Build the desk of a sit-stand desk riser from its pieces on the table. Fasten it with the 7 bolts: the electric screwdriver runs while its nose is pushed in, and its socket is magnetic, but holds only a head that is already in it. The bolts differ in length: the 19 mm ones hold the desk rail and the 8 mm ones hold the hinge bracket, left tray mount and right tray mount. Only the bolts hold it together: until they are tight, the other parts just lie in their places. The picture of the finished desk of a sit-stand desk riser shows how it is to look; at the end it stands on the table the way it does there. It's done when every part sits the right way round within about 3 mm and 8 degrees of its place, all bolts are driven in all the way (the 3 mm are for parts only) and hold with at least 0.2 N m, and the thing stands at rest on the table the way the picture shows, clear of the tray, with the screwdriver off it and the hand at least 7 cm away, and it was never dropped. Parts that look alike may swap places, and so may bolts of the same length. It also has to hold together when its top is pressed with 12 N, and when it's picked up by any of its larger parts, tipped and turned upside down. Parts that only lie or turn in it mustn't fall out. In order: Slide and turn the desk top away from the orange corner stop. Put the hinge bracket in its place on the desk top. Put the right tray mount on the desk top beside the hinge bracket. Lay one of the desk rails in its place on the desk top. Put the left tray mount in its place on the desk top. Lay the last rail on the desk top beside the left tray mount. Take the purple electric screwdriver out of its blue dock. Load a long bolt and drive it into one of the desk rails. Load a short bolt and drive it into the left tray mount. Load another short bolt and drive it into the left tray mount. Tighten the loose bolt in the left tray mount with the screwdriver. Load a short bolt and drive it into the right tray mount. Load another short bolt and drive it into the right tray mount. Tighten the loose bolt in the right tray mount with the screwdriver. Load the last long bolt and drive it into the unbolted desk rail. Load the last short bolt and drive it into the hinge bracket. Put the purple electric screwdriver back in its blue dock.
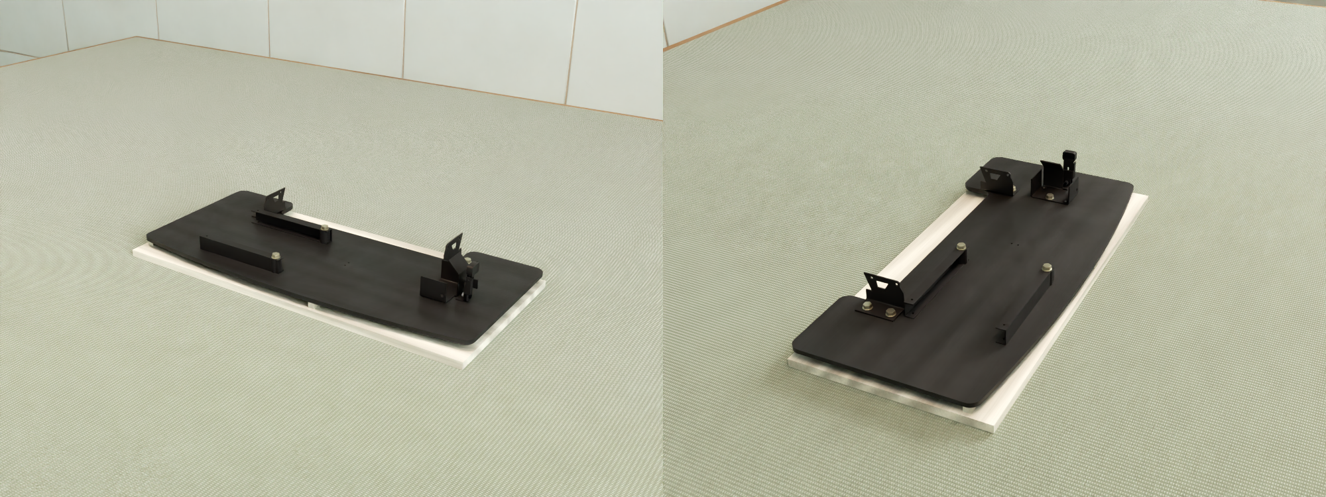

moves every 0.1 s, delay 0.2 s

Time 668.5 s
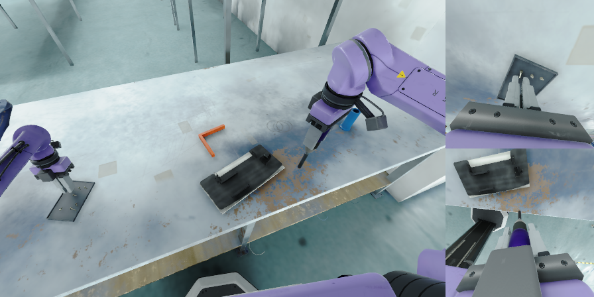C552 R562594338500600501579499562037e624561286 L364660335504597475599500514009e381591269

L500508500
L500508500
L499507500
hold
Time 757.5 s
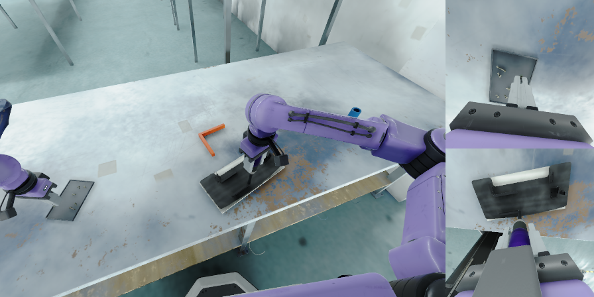C552 R526624340499600502578499562037e605572308 L361656322500600504400499506002e368572241

hold
hold
R500505500
hold
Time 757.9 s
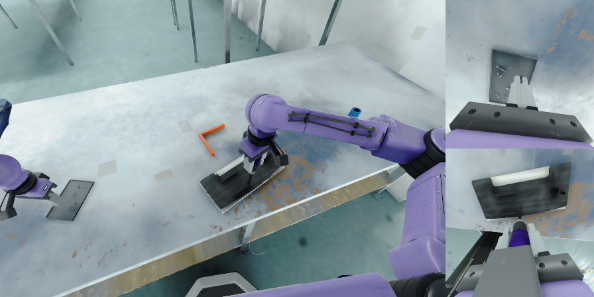C552 R526624340499600502578499562037e605572308 L361656322500600504400499506002e368572241

hold
hold
hold
R501505500
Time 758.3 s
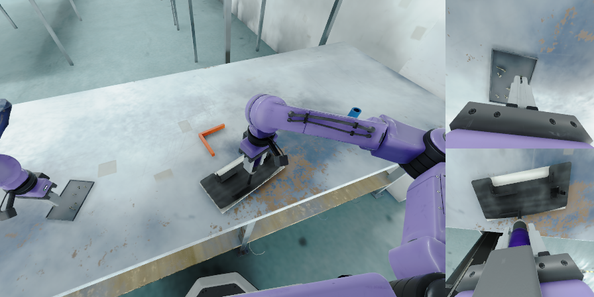C552 R526625340499600502578499562037e604572309 L361656322500600504400499506002e368572241

hold
hold
hold
R500505500
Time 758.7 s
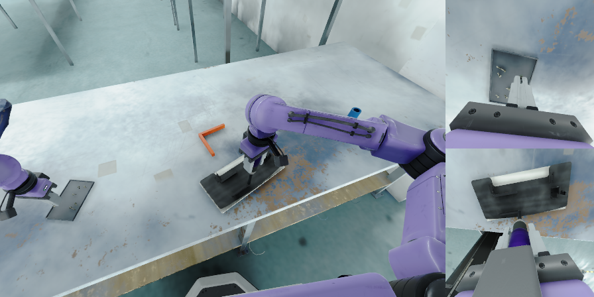C552 R526625340499600502578499562037e605573308 L361656322500600504400499506002e368572241

hold
hold
hold
hold
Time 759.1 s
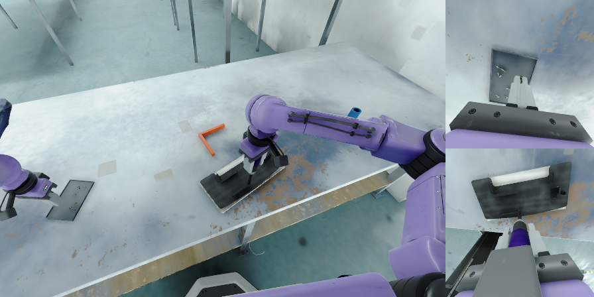C552 R526625340499600502578499562037e605573308 L361656322500600504400499506002e368572241

hold
R500505500
hold
hold
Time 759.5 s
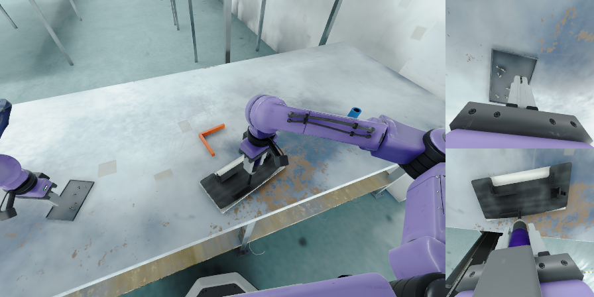C552 R526625340499600502578499563037e605573308 L361656322500600504400499506002e368572241

hold
hold
R500506500
hold
hold
R500506501
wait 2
R501507500
R500500501
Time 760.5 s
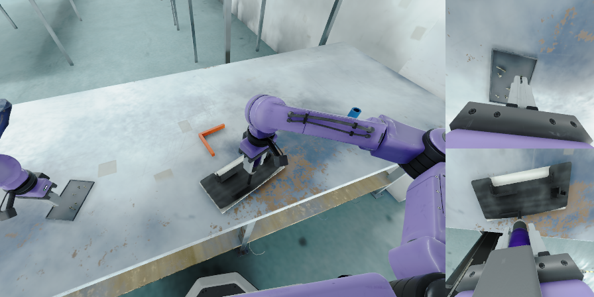C552 R526625340499600502578499562037e604573309 L361656322500600504400499506002e368572241

hold
hold
hold
hold
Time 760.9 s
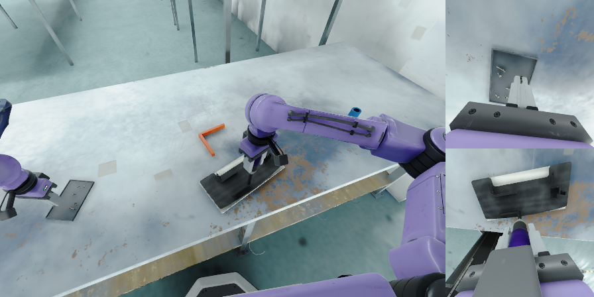C552 R526624340499600502578500562037e604572309 L361656322500600504400499506002e368572241

R500502500
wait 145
R499502500
R497501498501500497500
R493500497503500494500
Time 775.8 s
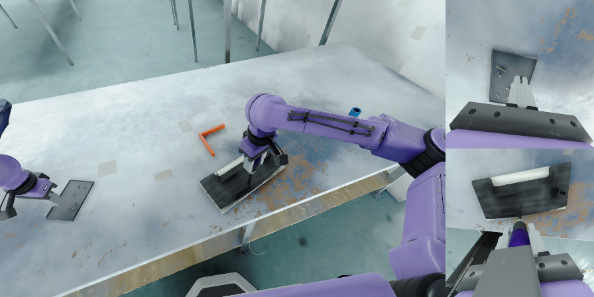C552 R526624340499600502578500562037e604572309 L361656322500600504400499506002e368572241

R489500495504500491500
R487500494504500490500 L500498500
R486501494504500489500 L501491500
R486502494504500489500 L506484500498498498500
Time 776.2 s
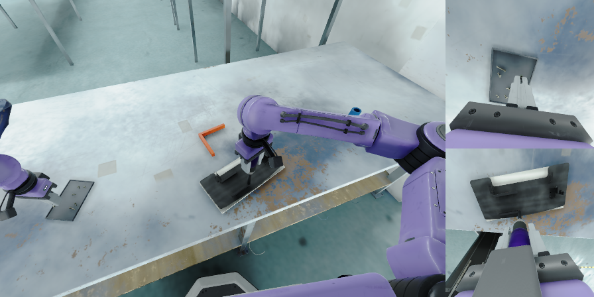C552 R524624339506600505578492562037e601570310 L361656322499600504400499506002e368572241

R487502494504500489500e471491513 L522482499493493493500
R487502493505500489500 L540484498488487487500
R487503494505500489500 L556490498483482481500
R487504494504500489500 L565494498480479478500
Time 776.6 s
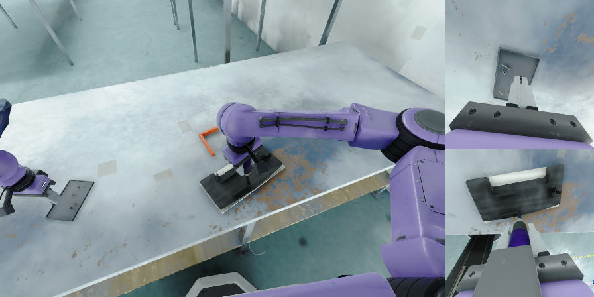C552 R519624337519598510576479561037e592566315 L364652322503600501400503502002e368571241

R487504494504500489500 L570497497478477476500
R486505494505500488500 L573497497478476476500
R486506494505500488500 L574495497477476476500
R487505495504500489500e463493506 L575494498477476476500
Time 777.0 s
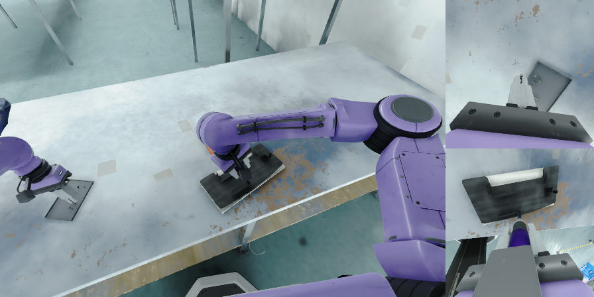C552 R515625335532593515572465560037e582561318 L384649321527595484405523477002e370570248

R489503496503500491500 L575494499477476475500e508507522
R492500497503500494500 L575495500478476475500
R495498498502500496500 L573496500478476475500
R497494499 L571496501478476475500
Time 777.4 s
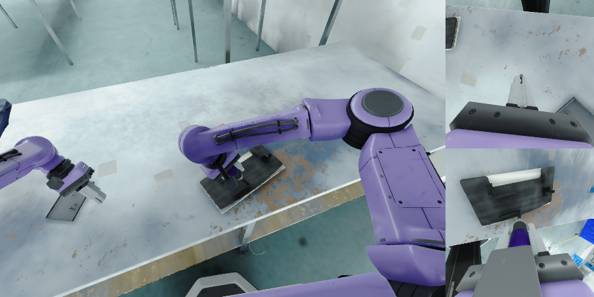C552 R511627333543588519567454558037e570559320 L407649320555580474423536448002e372571257

R499487499 L571496502478475475500
R498478500500500501500 L571497503478475476500e505519508
R491467498498500504500 L571495503478475476500
R480459496496500509500 L570494503478475476500
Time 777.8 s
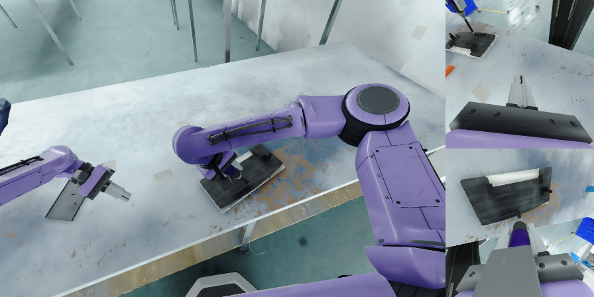C552 R510624333545587521566452557037e567557320 L429647321579556475449538422002e374574262

R466455493494500515500e499486497 L569493504478475475500
R454454491492500520500 L568493505478475475500
R447456490490500524500 L567494506478476476500
R444459490489500526500e493505502 L564495506478477477500e508529502
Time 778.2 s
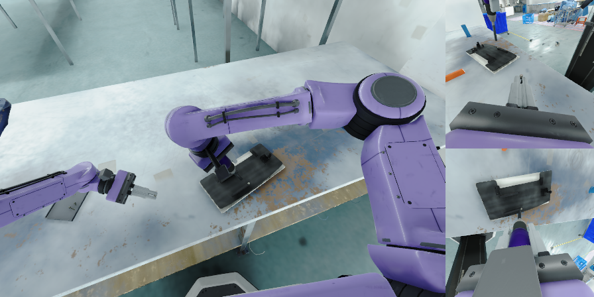C552 R504613332536592517571461559037e567551319 L451646322595529488480526406002e376580264

R445466490490500526500 L559496505482480481500
R450476491491500523500 L551496505486484486500
R466491494494500517500e495518504 L541496504491490491500
R481504497 L530496503
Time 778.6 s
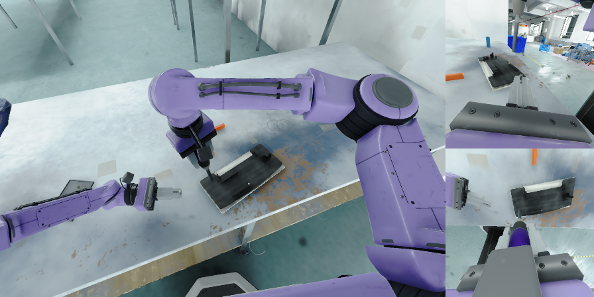C552 R489602329514599507577485562037e565552319 L468644323600507505504509400002e378588265

R493509499 L519497501
hold
hold
hold
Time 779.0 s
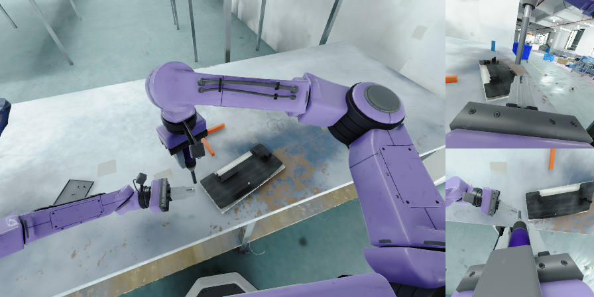C552 R481601328499600502578499562037e564556320 L480642324599500513513500401002e380592267

hold
hold
hold
hold
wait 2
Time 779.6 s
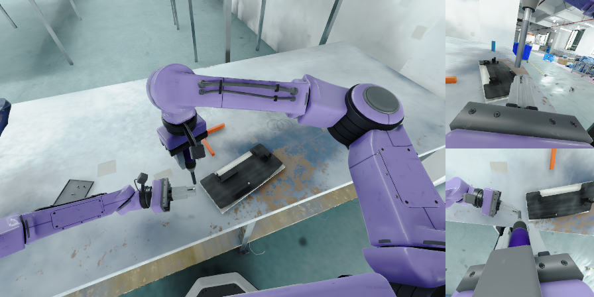C552 R481602328499600502578500562037e564557320 L480642325599500513513500401002e381592267

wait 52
R499500496
R498503491
R497505489
R498506491
R499506495
R500505498 L500499500
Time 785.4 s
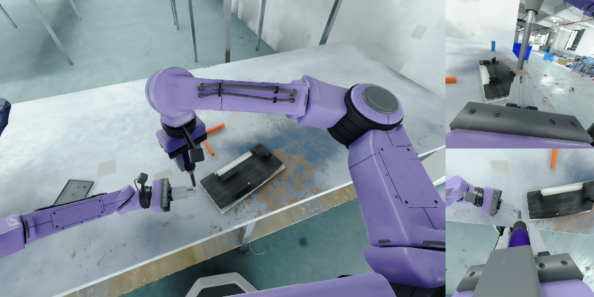C552 R480603326499600502578500562037e564557320 L480642325599500513513500401002e381592267

R500506499
R500507500
R500507500
R501508500
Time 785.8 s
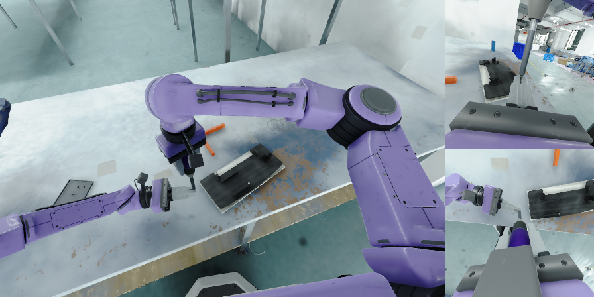C552 R480605325499600502578500562037e564558320 L480642325599500513513500401002e381592267

R501507500 L501498500500500502500
L500498500500500505500
L500498500499500509500
L499498500499500511500
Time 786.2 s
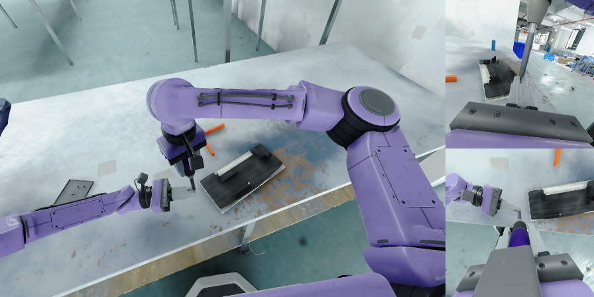C552 R480606325499600502578500562037e564559321 L480643325599501513513500401002e381592267

L498497500499500512500
L498497500499500512500
L498497500498500513500
L498497500498500513500
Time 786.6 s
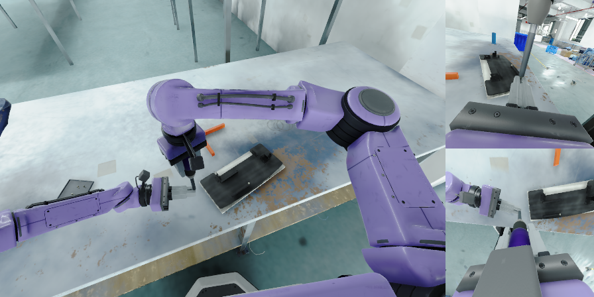C552 R480607325499600502578500562037e564559321 L480643325598512513513500401002e379588267

R499504499 L497498500498500513500
R499503499e499506501 L498498500498500513500
L498498500498500512500
R498502499 L499498500498500512500
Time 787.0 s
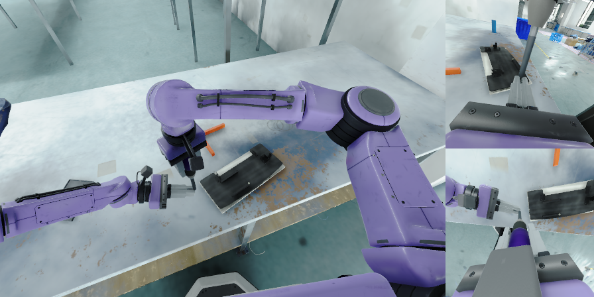C552 R480607325500600502578499563037e563559320 L479643325596527513513500401002e378581268

L500498500499500507500
R500499500500500500500 L501500500500500498500
L501500499
hold
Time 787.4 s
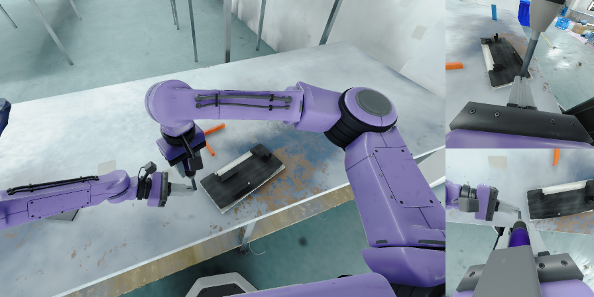C552 R480607325501600502578498562037e563559321 L478643325591539512513500401001e379573270

hold
hold
L501499500500500499500
hold
